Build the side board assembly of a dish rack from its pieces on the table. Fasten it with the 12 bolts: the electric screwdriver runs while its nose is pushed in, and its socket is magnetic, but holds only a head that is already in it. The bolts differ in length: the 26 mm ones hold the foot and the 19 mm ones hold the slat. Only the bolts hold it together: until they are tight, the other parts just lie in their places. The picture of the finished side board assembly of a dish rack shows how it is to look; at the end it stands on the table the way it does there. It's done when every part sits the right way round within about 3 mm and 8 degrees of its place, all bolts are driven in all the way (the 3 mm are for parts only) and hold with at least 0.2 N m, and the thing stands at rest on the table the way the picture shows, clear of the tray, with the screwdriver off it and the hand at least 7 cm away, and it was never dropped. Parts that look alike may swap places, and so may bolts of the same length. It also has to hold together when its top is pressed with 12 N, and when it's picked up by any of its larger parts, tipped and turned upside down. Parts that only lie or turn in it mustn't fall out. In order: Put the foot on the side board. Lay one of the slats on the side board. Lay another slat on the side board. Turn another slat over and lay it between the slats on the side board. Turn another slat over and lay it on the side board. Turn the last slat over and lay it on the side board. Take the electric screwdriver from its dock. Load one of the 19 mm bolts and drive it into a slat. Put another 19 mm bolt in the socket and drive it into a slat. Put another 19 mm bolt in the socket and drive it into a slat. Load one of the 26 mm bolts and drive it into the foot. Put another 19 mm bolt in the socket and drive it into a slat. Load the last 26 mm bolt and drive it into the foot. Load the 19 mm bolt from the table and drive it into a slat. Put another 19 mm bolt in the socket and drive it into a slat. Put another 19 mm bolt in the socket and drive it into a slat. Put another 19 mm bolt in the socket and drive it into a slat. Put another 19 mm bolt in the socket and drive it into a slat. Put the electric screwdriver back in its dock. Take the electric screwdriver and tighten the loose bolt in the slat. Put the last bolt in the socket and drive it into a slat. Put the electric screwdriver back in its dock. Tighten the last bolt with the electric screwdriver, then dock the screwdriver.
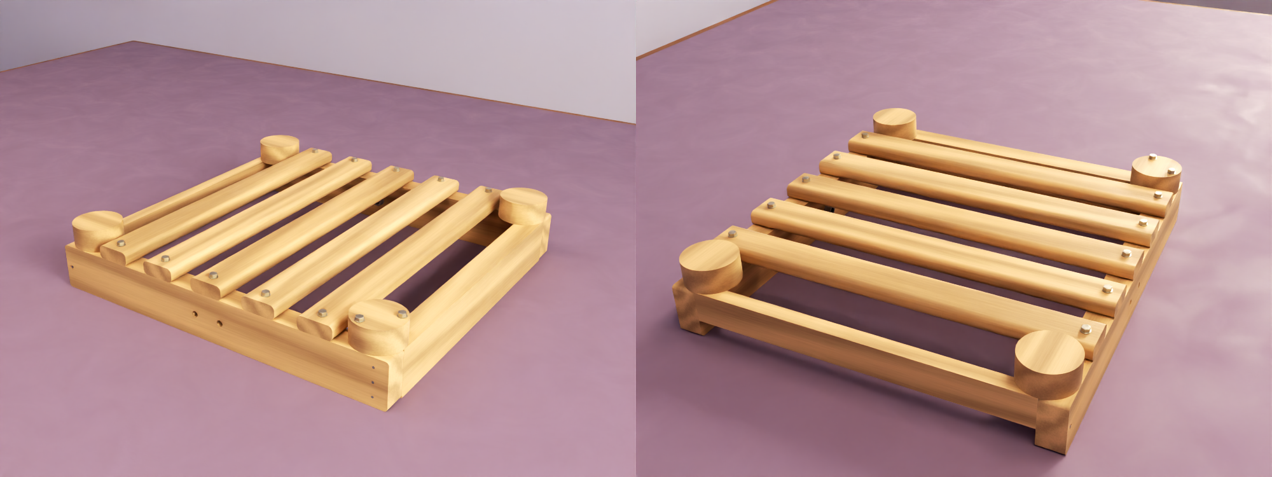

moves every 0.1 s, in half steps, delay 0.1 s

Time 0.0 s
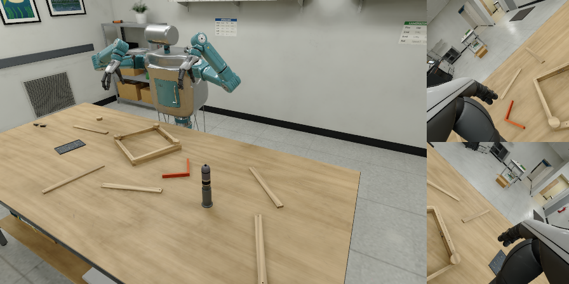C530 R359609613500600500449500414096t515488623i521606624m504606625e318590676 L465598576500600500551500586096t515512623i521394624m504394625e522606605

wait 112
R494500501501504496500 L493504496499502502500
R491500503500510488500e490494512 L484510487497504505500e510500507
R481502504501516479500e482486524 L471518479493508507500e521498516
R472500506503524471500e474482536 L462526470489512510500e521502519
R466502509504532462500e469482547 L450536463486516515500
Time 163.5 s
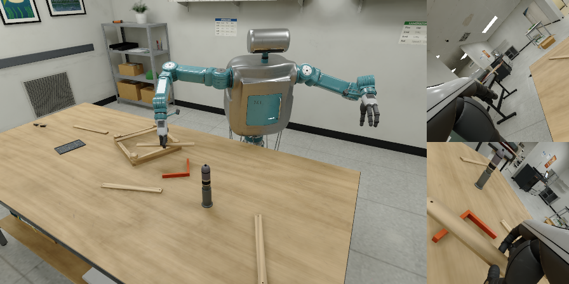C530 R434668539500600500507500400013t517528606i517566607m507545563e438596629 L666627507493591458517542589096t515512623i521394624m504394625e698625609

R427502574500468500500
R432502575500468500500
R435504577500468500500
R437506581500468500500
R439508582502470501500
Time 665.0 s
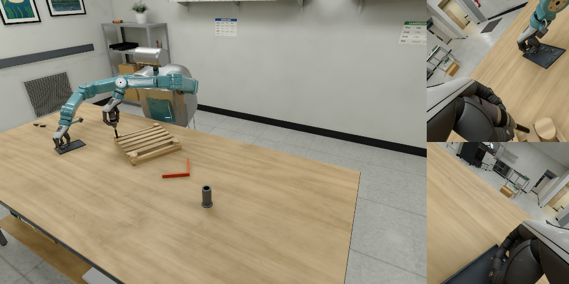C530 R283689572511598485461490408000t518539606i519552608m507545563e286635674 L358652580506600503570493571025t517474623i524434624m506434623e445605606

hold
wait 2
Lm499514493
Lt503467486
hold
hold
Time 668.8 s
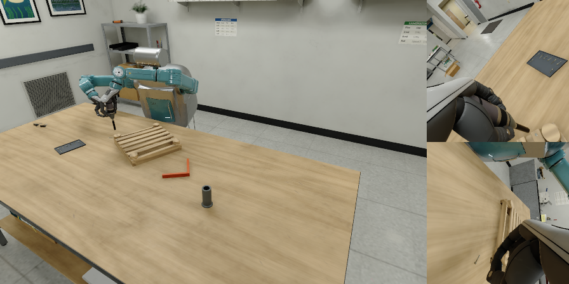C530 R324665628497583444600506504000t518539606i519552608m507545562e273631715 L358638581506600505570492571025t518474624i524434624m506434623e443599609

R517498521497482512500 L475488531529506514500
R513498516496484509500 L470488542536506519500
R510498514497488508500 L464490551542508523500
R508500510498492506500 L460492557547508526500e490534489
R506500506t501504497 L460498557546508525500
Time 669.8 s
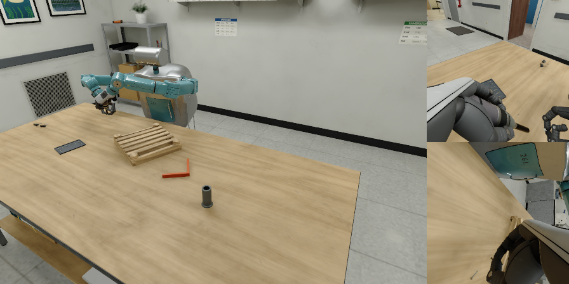C530 R329664634497580441596519521000t518539606i519551608m507545562e273630715 L341636607480575563582478552025t518474624i524434624m506434623e439616605

L490510515
L495508508502500501500
L498504503
hold
L500498500
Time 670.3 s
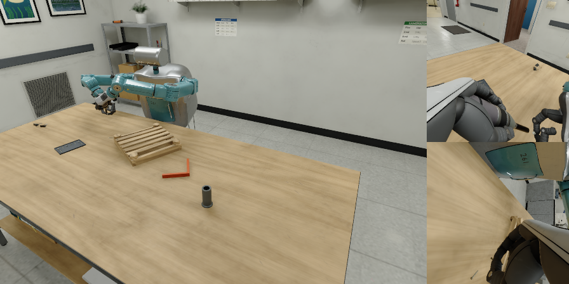C530 R329665634497580441596519521000t518539606i519551608m507545562e273630715 L338639611478571567583478551025t518474624i524434624m506434623e439619604

hold
hold
hold
hold
Lt502467487
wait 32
Lt503467487
hold
hold
hold
hold
hold
hold
hold
hold
L500502507
L498506513
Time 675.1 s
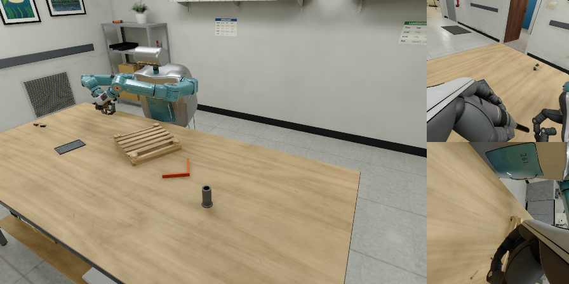C530 R329665634497580441596519521000t518539606i519551608m507545562e273630715 L338639611478571567583478551025t518474624i524434624m506434623e439619604

L499508516e504494498
L499508516t502467487
L496508514
L495508511
R499498502 L496508509
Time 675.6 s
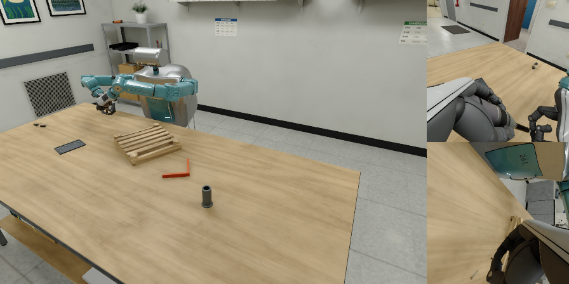C530 R329664634497580441596519521000t518539606i519551608m507545562e273630715 L337641615478571567583478551025t518474624i524434624m506434623e439619604

L498506506
L499504504
L498502503
hold
hold
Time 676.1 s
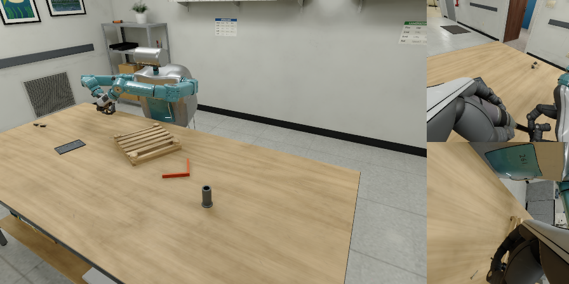C530 R328664634497580441596519521000t518539606i519551608m507545562e273630715 L337643616478571567583478551025t518474624i524434624m506434623e439619604

hold
Rt500505497
hold
hold
hold
hold
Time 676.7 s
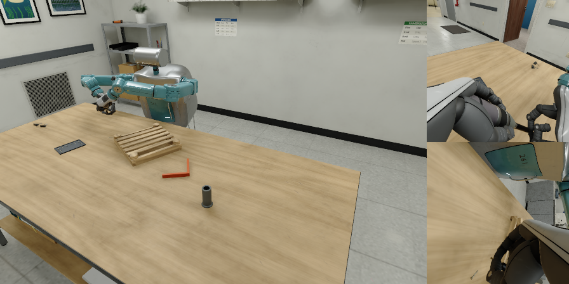C530 R328664634497580441596519521000t518539606i519551608m507545562e273630715 L336643616478571567583478551025t518474624i524434624m506434623e439619604

L500500500496508507500
L499500502489526524500
L499500502482542538500
L499500502479548543500
L499498502479548543500
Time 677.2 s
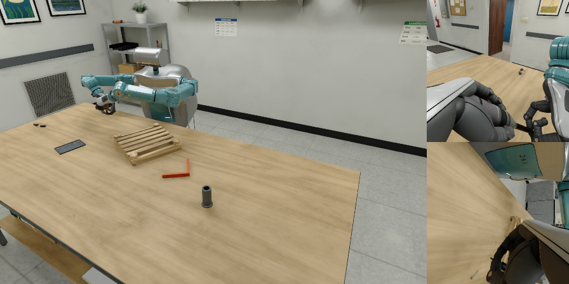C530 R328664634497580441596519521000t518539606i519552608m507545562e273630715 L336643617478573565595500533025t518474624i524434624m506434623e440626603

L499498504480546542500
L502498501484538535500
L503498499492520519500
L503500499501498498500e506492499
L503500499511474476500
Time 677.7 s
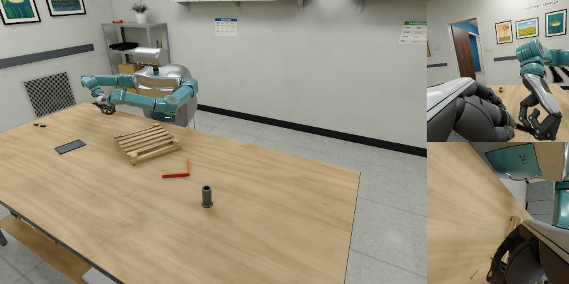C530 R328664634497580441596519521000t518539606i519552608m507545562e273630715 L336643617476574562596528502025t518474624i524434624m506434623e436638604

L501500498518458462500
L498502499520454455500
R500500500 L496502499520454455500
L497500501520452455500
L499498502518452457500e493434510
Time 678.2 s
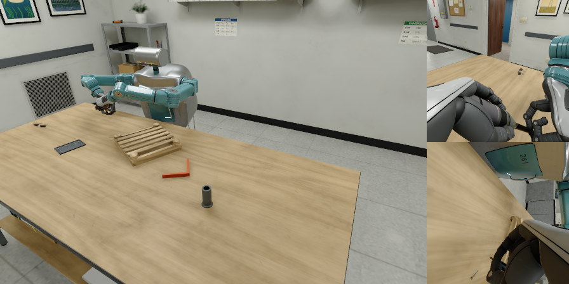C530 R328665634497580441596519521000t518539606i519551608m507545562e273630715 L336644617478572566591491540025t518474624i524434624m506434623e439627603

L501498503518452457500
L502498501518452457500
L503498502520452458500
L503500502520452458500
L502500501520454455500i497515495e460460531
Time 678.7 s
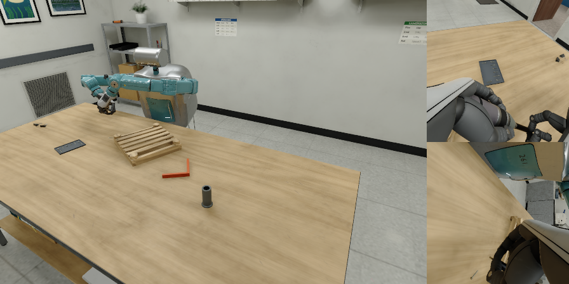C530 R329664634497580441596519521000t518539606i519552608m507545562e273630715 L337644617476568569555451567025t518473624i524433624m506434623e435612607

Re501494498 L500500500516462465500
L498500499508480481500t501468487
L500496500498504503500
L499504502489526524500
L497502498482542538500
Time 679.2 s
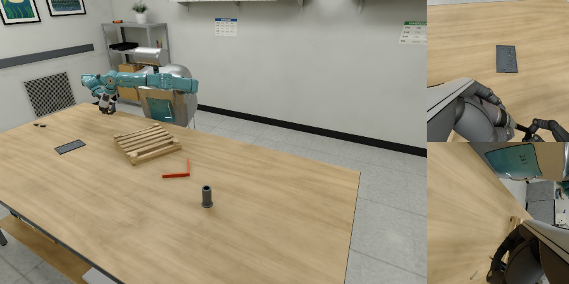C530 R329664634497580441596519521000t518539606i519552608m507545562e273629715 L336644617475567570535439571025t518474624i523433624m505434623e429606612

L499496502479548543500
L501496503479546543500
L500498500480546542500
L499498497484538535500
Rt500504498 L502494494492520519500
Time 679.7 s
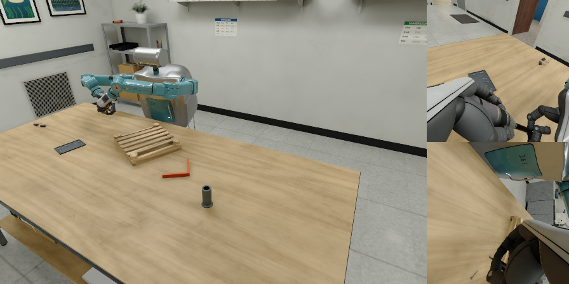C530 R329664634497580441596519521000t518539606i519552608m507545562e273630715 L336644617478571567579473554025t518473624i523433624m505434623e438616605

L504490491
L505488489
L506486487
L507484486
L508482484
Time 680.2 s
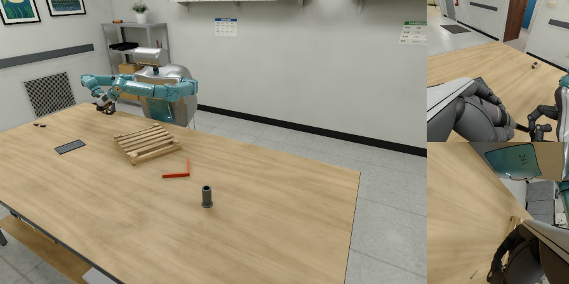C530 R329664634497580441596519521000t518539606i519552608m507545562e273630715 L337642615478571567583478551025t518473624i523433624m505434623e439619604

Ri501496498 L506482480
R500502500 L504486483
L501492491
R500500500t500504498
hold
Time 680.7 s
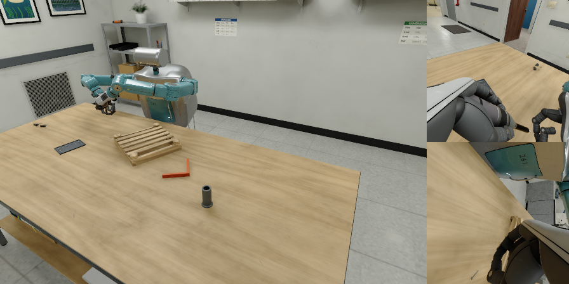C530 R328665634497580441596519521000t518540606i520550608m507545562e273630715 L338639611478571567583478551025t518473624i523433624m505434623e439618604

hold
hold
hold
hold
hold
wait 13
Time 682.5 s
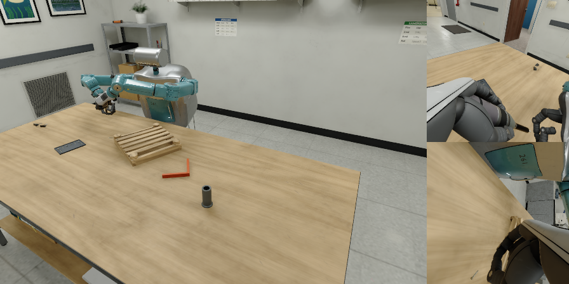C530 R328665634497580441596519521000t518540606i520550608m507545562e273630715 L338639611478571567583478551025t518473624i523433624m505434623e439618604

hold
hold
Lt501468487
Li499515495
hold
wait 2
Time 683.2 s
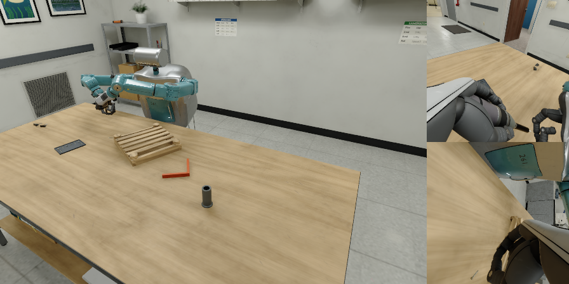C530 R328665634497580441596519521000t518540606i520550608m507545562e273630715 L338639611478571567583478551025t517473624i525434624m505434623e439618604

hold
hold
hold
hold
hold
hold
Lt502468487
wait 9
R499496504 L503496499
R499494509t500503499i500497498 L506492494497500501500
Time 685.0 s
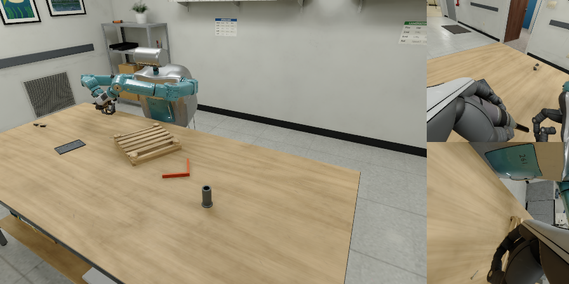C530 R328665634497580441596519521000t518540606i520550608m507545562e273630715 L338639611478571567583478551025t517473624i525434624m505434623e439618604

R497490508501504498500t500504499i500496498 L514488490496500499500
R492488505502510494500 L523486486495500497500
R481488492504518486500t501503499i501498498m500500502 L539482485493500496500
R473490480504528479500t500501500i500501499m500499504 L554482480492500495500
R466494464506538473500t500496500i499507500m500497508 L569482476488498492500e557476494
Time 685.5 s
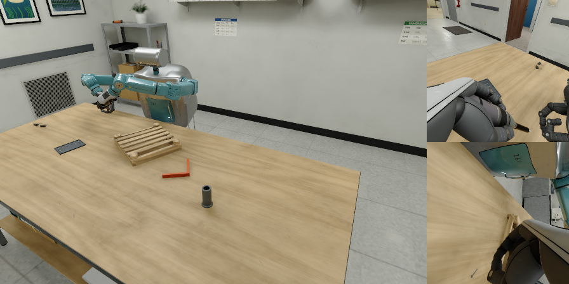C530 R326662635497581442598514514000t518540606i519551608m507545563e273630718 L343636608479574564583478552025t517473624i525434624m505434623e443616603

R461500453508546469500t500499500i499504500m499499509 L579484475485498490500
R458504447509550468500t500496500i499506500m500498505 L587484473482498491500
R457504445509552468500t500497500m500500502e501500496 L592486472482498491500t503468487e574480503
R457506445508552469500m500501502 L596490474483498489500
R456508447507552471500m500501502 L597494475482500488500
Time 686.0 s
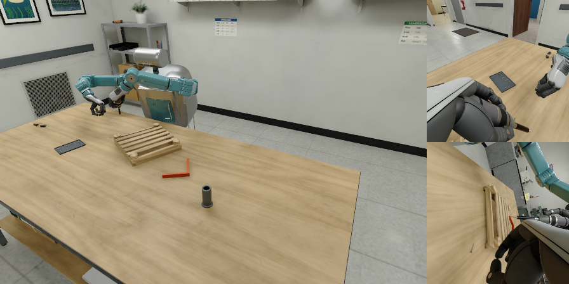C530 R316662623498587450595487473000t518537606i518558608m507542572e273631718 L365633601483583553580480557025t518473624i525434624m505434623e461611602

R456510447507552471500 L597498475482500488500
R457508445509552472500 L596498474480498490500e576490516
R460510448509554472500e500496478 L595498476480498490500i497515495
R461512446508554474500 L593498475482498488500
R458510447508554477500 L596500474482498488500
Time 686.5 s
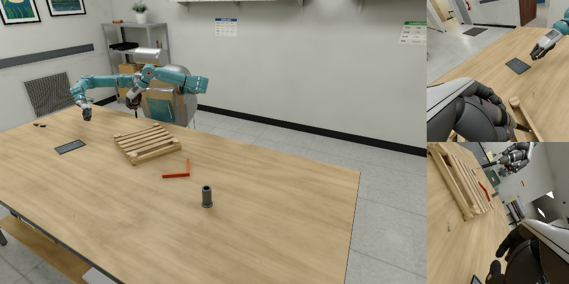C530 R305665609500591458565468431001t517535606i518559608m507543574e273632714 L391633594491592537577483561025t518473624i525433624m505434623e481609606

R457512445510556478500 L596502474480498490500
R455514444510556478500 L596508474480498490500t502468487e568508530
R456516447510556478500 L594510473482498491500
R457518448509558479500 L595512476482498491500
R457522448510558480500 L593514475483496489500
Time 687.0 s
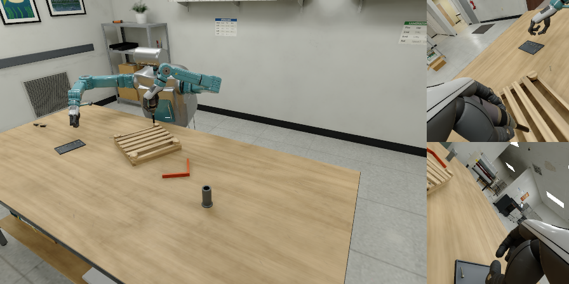C530 R293668595501594467516467407001t517535606i518559608m507543574e274630704 L417635586499598520574487566025t518473624i524433624m505434623e499611613

R457522448511558483500 L584516478483496489500
R459520449510558485500 L572520485484498492500
R459522449510558485500 L558524488487500494500
R462524449512558486500 L545526489492500495500
R466526454510554488500 L530524494495498497500e522510521
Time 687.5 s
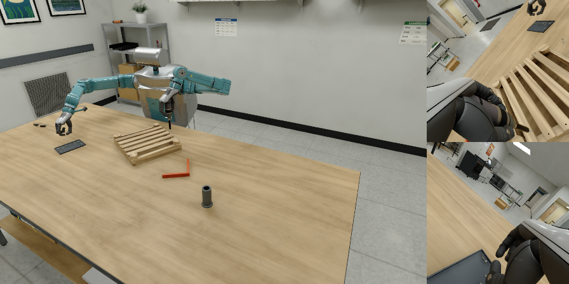C530 R282675581503597475461478410001t517535606i518559608m507543574e279632688 L438640580506600506572492569025t518473624i524433624m505434623e513618622

R470530461508546491500 L519522496497498498500
R477532473506534494500 L508516498
R484536480505524496500 L503514499
R490530489504512498500
R497520498
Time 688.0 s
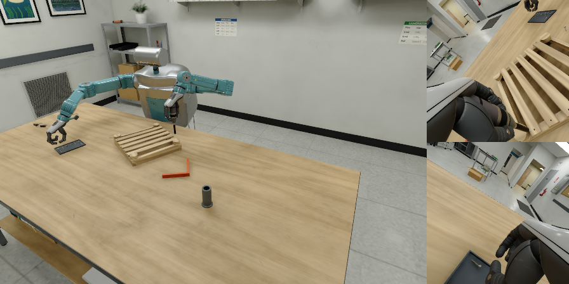C530 R275683572504598481430489430001t517535606i518559608m507543574e288634672 L443646579508600503571492570025t518473624i524433624m505434623e517621625

hold
hold
hold
R500500500
hold
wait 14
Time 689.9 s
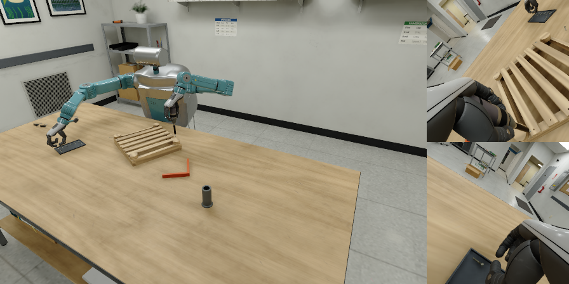C530 R275685572504598482429490431001t517535606i518559608m507543574e289635671 L443646579508600503571492570025t518473624i524433624m505434623e517621625

hold
hold
Lm500515492
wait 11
Lt501468487
hold
hold
hold
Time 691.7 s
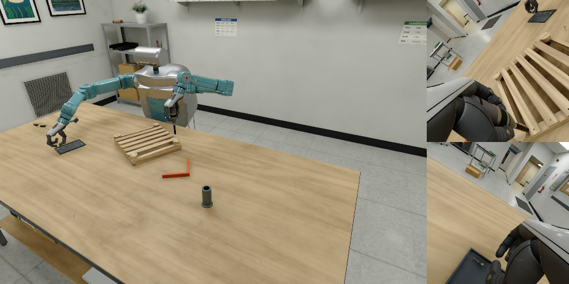C530 R275685572504598482429490431001t517535606i518559608m507543574e289635671 L443646579508600503571492570025t518473624i524433624m506434623e517621625

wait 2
L495504504
L490508508
L491510506
L495508504
L499506502
L500504500
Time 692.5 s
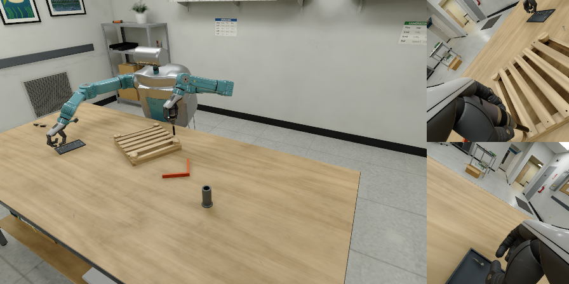C530 R275685572504598482429490431001t517535606i518559608m507543574e289635671 L441649580508600503571492570025t518473624i524433624m506434623e517621625

L499504497
L499504497
L499504497
L500502500
hold
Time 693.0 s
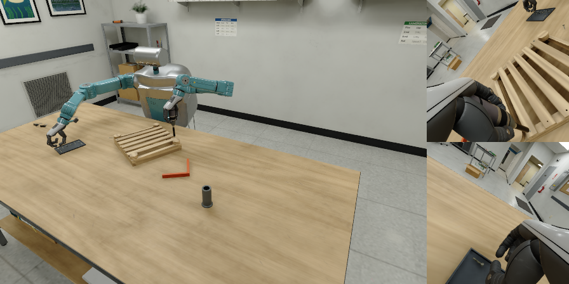C530 R275685572504598482429490431001t517535606i518559608m507543574e289635671 L441650580508600503571492570025t518473624i524433624m506434623e517622625

hold
hold
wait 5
L500500500
L498504499
L500508500
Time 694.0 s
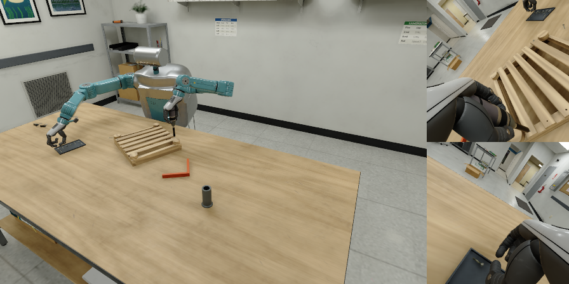C530 R275685572504598482429490431001t517535606i518559608m507543574e289635671 L441651580508600503571492570025t518474624i524433624m506434623e517622625

L501508503
L502504504t502468487
L499502502
L497502498
L499502497
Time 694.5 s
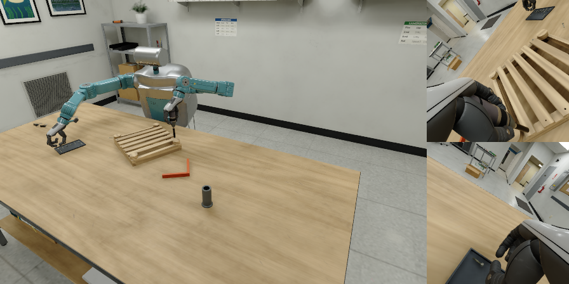C530 R275685572504598482429490431001t517535606i518559608m507543574e289635671 L441652580508600503571492570025t518474624i524433624m506434623e518623626

L504502498
L502504501
L499504504
L497504501
hold
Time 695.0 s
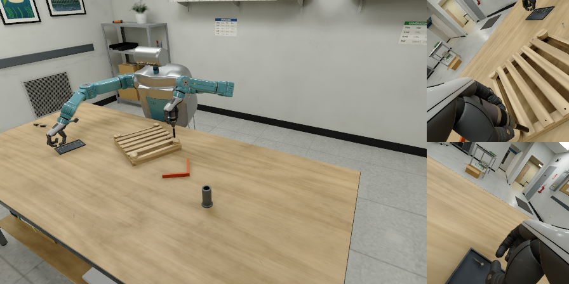C530 R275685572504598482429490431001t517535606i518559608m507543574e289635671 L441652580508600503571492570025t518473624i524433624m506434623e517623625

L501504498
L503506502
L502506501
L500508500
L500512500
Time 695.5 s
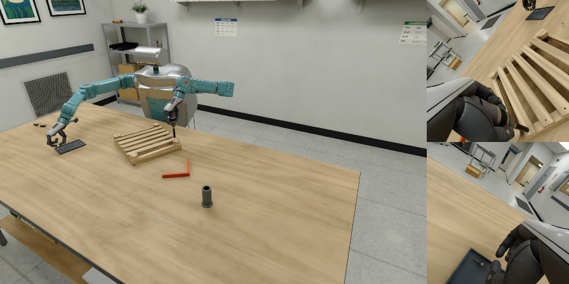C530 R275685572504598482429490431001t517535606i518559608m507543574e289635671 L441653580508600503571492570025t518474624i524433624m506434623e518623626

L500514500
L501514498
L501514498
L500514500
L500516500
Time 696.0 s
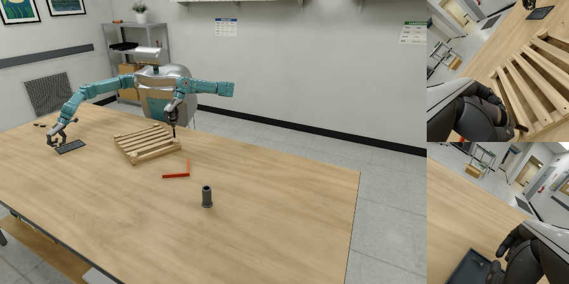C530 R275685572504598482429490431001t517535606i518559608m507543574e289635671 L441653580508600503571493570025t518474624i524434624m506434623e518623626

hold
hold
hold
hold
hold
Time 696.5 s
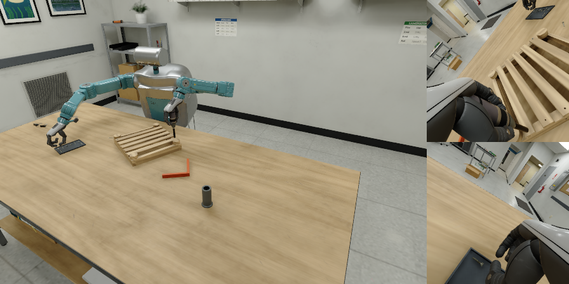C530 R275685572504598482429490431001t517535606i518559608m507543574e289635671 L441654580508600503571493570025t518474624i524434624m506434623e518623626

hold
hold
hold
hold
hold
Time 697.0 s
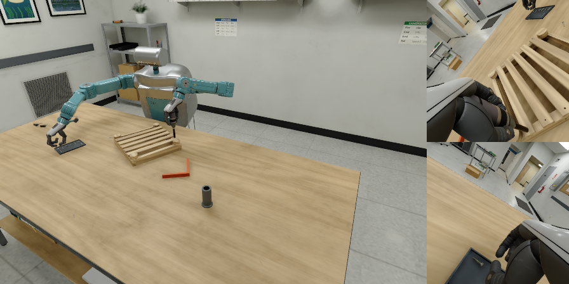C530 R275685572504598482429490431001t517535606i518559608m507543574e289635671 L441654580508600503571493570025t518474624i524434624m506434623e518623626

hold
hold
Lm500514493
hold
hold
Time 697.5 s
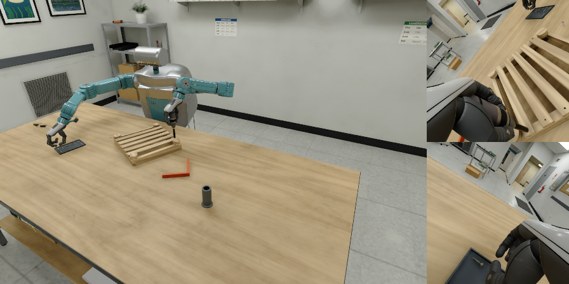C530 R275685572504598482429490431001t517535606i518559608m507543574e289635671 L441654580508600503571493570025t518474624i524434624m506434623e518623626

Lt501468487
hold
hold
hold
hold
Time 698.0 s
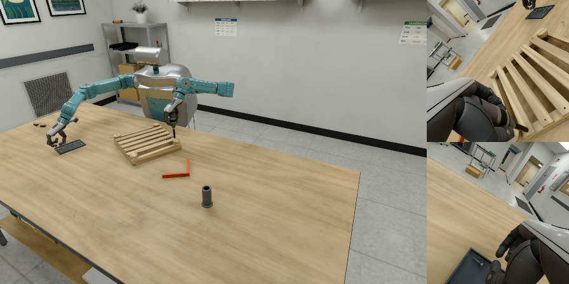C530 R275685572504598482429490431001t517535606i518559608m507543574e289635671 L441654580508600503571492570025t518474624i524434624m506434623e518623626

hold
hold
hold
L500512500
L500514500
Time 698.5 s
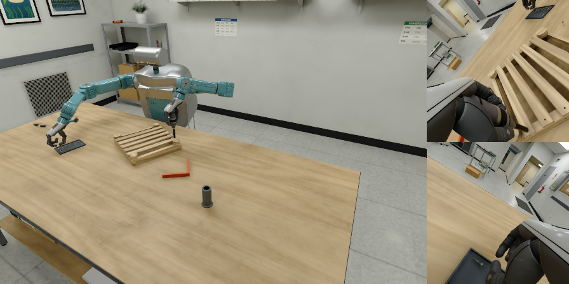C530 R275685572504598482429490431001t517535606i518559608m507543574e289635671 L441654580508600503571492570025t518474624i524434624m506434623e518623626

L500516500
L500518500
L500520500
L501522498
L501522498t502466485i497514495m500512495
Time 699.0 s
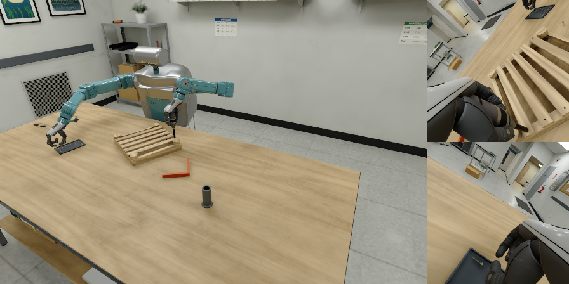C530 R275685572504598482429490431001t517535606i518559608m507543574e289635671 L441654580508600502571493570025t518474624i524434624m506434623e518623626

hold
L501522498
hold
L501522498
L503524499
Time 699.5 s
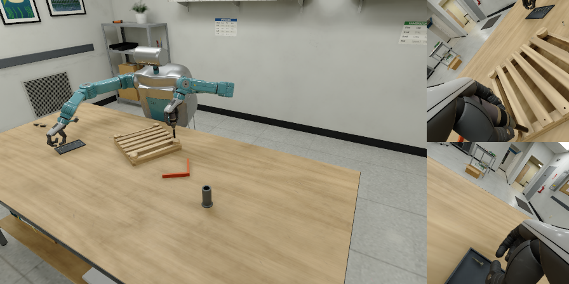C530 R275685572504598482429490431001t517535606i518559608m507543574e289635671 L441655580508600503571493570025t518474624i523434624m506434623e518624626

hold
hold
L500522500
hold
hold
